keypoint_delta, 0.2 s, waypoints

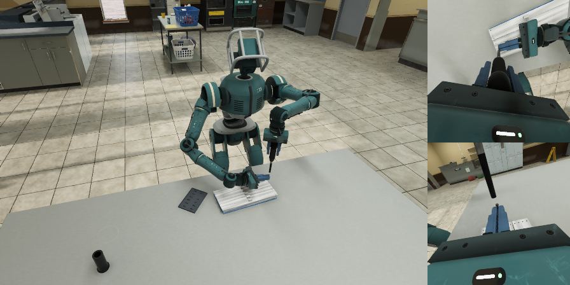R 278 902 984, 95 15 28, 28 0 -96, 2. L 290 743 989, 0 100 0, -97 0 24, 35. Base. Camera 999, 0 57 82, 100 0 0

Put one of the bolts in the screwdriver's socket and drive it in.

R500499500501500496499500504 L498515498534501491466501508 B500500500
